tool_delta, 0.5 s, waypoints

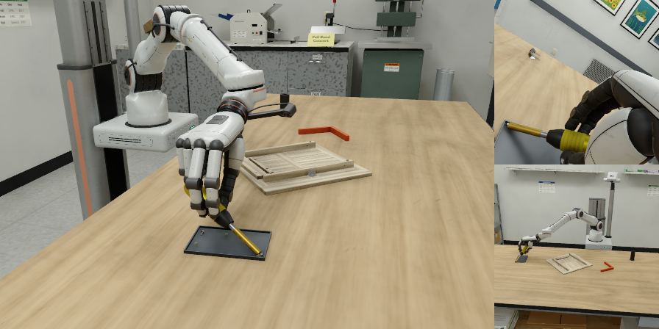R -64 338 700, -9 92 -37, -41 -37 -83, 25, tips 20 43 176, 33 90 177, 9 89 178, -14 61 80, -31 59 72. Base. Camera 1167, 0 34 94, 100 1 0

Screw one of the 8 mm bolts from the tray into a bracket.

R500501499500500500485t502523493i499490497m500489495r500501500l501500501 B500500500
